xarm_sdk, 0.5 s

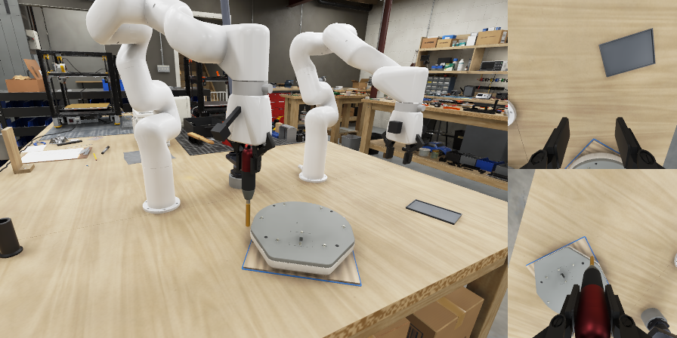R 432 -166 258, -1 -1 -100, -88 -47 1, 33. L 391 418 191, 0 1 -100, 100 0 0, 60. Camera 979 -419 456, -84 41 -34, 43 90 2
right.set_servo_cartesian([432.1, -165.6, 258.3, 179.4, -0.3, -62.1])
right.set_gripper_position(317)
left.set_servo_cartesian([390.7, 418.5, 191.1, 179.8, -0.4, 90.2])
left.set_gripper_position(577)

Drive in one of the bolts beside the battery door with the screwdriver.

right.set_servo_cartesian([467.7, -96.5, 255.2, 179.8, 0.0, -49.3])
right.set_gripper_position(1)
left.set_servo_cartesian([390.8, 418.5, 191.3, 179.9, -0.3, 90.2])
